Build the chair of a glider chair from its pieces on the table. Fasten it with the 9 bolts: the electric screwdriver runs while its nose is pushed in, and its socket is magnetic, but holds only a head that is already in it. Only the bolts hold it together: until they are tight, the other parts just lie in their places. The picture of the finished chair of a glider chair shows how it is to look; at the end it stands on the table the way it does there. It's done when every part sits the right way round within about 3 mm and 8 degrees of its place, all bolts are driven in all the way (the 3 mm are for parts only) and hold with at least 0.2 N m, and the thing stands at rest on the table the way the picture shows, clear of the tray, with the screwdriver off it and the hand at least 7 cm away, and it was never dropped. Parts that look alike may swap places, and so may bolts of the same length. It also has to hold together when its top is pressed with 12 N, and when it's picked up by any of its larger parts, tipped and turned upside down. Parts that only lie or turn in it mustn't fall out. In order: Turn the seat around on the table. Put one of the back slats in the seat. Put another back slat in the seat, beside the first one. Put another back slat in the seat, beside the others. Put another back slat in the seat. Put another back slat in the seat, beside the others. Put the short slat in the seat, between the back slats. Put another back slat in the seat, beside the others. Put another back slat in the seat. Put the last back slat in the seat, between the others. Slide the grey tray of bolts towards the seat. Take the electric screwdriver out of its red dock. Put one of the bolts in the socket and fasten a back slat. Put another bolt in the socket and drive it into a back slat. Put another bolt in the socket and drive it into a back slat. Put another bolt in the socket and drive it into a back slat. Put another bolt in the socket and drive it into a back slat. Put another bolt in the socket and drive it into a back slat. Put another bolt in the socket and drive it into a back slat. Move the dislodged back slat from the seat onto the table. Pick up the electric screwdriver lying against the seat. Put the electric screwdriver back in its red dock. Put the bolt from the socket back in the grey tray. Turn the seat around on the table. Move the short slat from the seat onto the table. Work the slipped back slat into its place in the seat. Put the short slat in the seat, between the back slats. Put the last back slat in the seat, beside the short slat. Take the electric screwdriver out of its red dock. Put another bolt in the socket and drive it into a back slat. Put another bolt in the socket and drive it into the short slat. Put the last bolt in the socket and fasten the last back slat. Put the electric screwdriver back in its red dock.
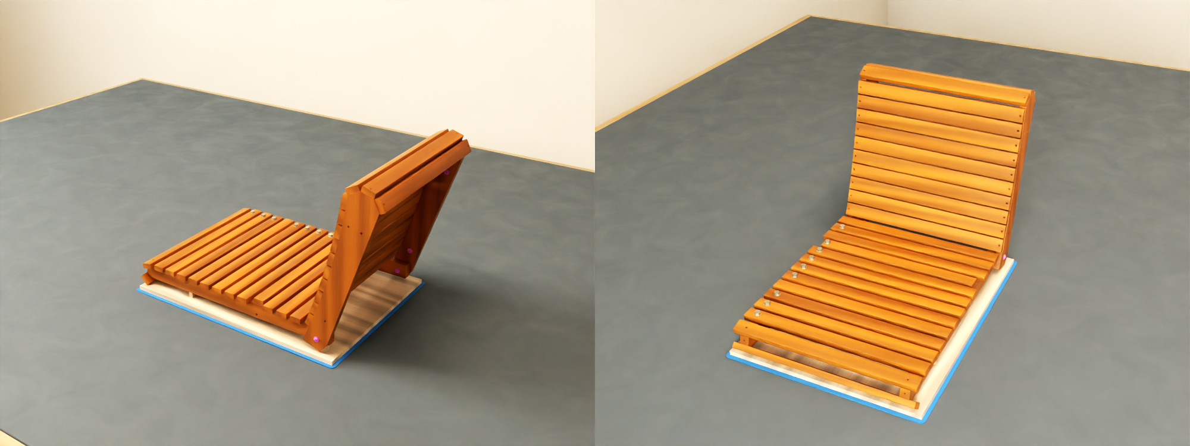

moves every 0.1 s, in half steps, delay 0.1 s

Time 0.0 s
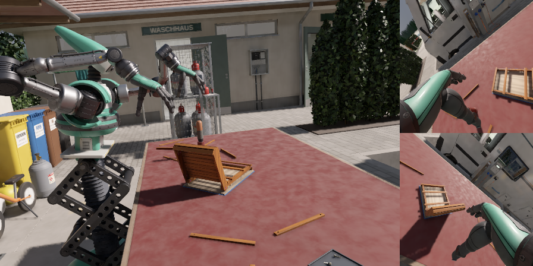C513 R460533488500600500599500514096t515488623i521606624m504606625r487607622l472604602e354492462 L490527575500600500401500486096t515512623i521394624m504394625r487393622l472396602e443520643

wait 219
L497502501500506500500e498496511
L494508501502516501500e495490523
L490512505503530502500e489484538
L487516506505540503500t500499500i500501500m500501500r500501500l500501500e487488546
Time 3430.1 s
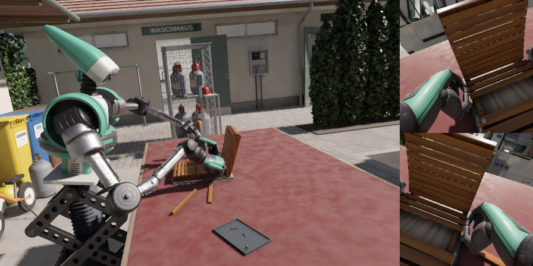C513 R511616530505592538600495501000t517540606i519550607m507545563r490543556l478542551e433595447 L509615581507592463400505494000t517459605i520451607m506455562r490457555l478458551e414544642

hold
hold
hold
hold
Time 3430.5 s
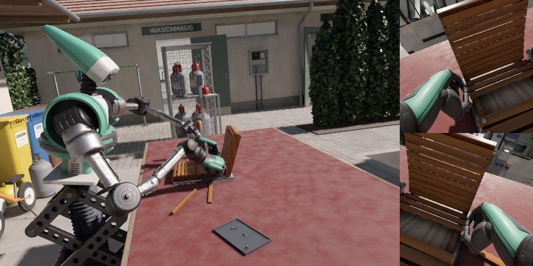C513 R511616530505592538600495501000t517540606i519550607m507545563r490543556l478542551e433595447 L509615581507592463400505494000t517459605i520451607m506455562r490457555l478458551e414544642

hold
hold
Rt501504498
hold
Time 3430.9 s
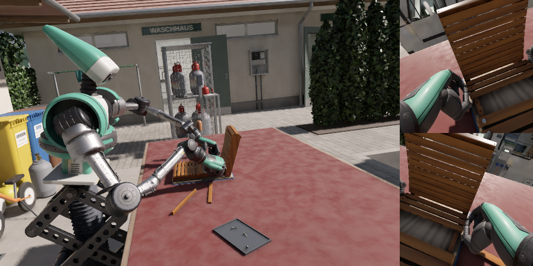C513 R511616530505592538600495501000t518540606i519550607m507545563r490543556l478542551e433595447 L509615581507592463400505494000t517459605i520451607m506455562r490457555l478458551e414544642

hold
hold
hold
hold
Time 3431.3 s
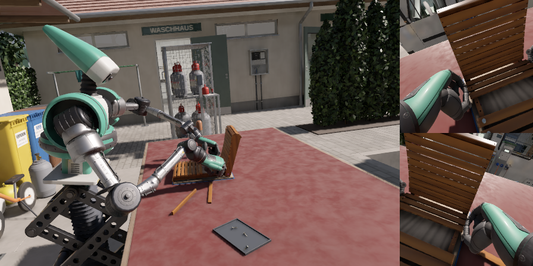C513 R511616530505592538600495501000t518541606i519550607m507545563r490543556l478542551e433595447 L509615581507592463400505494000t517459605i520451607m506455562r490457555l478458551e414544642

hold
hold
hold
hold
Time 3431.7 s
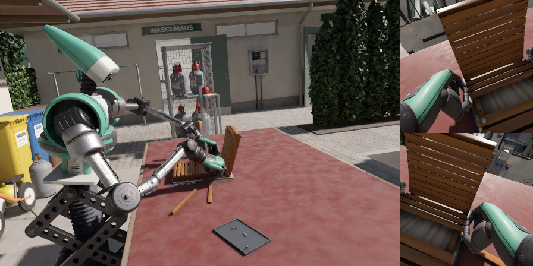C513 R511616530505592538600495501000t518541606i519550607m507545563r490543556l478542551e433595447 L509615581507592463400505494000t517459605i520451607m506455562r490457555l478458551e414544642

hold
hold
hold
hold
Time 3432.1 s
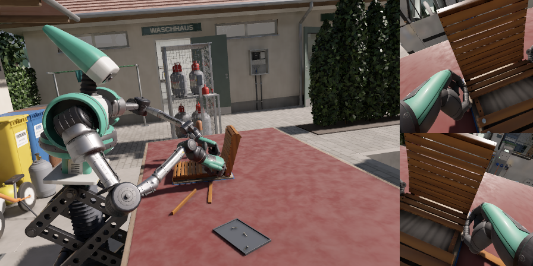C513 R511616530505592538600495501000t518541606i519550607m507545563r490543556l478542551e433595447 L509615581507592463400505494000t517459605i520451607m506455562r490457555l478458551e414544642

hold
hold
hold
hold
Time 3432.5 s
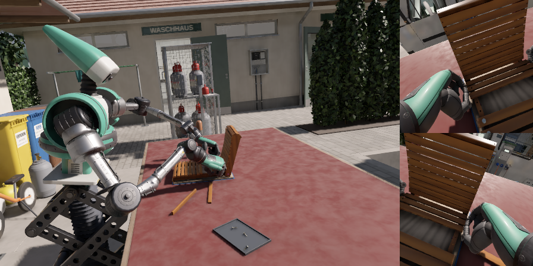C513 R511616530505592538600495501000t518541606i519550607m507545563r490543556l478542551e433595447 L509615581507592463400505494000t517459605i520451607m506455562r490457555l478458551e414544642

hold
hold
R500500500
R499500497 L499500502
